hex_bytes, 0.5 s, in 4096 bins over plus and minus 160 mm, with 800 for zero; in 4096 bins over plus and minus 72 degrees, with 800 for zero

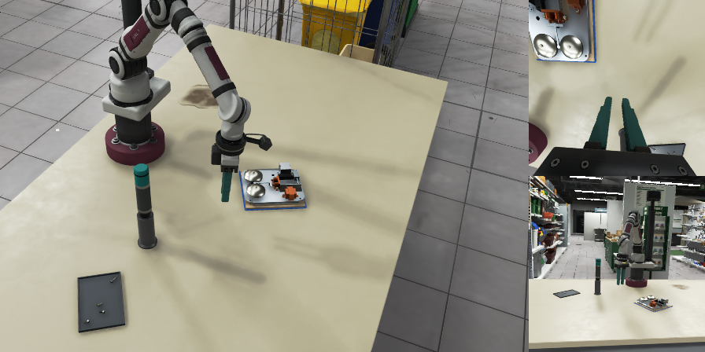R -31 940 1052, -6 100 -1, 8 0 -100, 18. Camera 1820, 4 64 77, 100 -7 0

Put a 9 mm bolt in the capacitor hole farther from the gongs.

445BCC9328087F95CAC4E
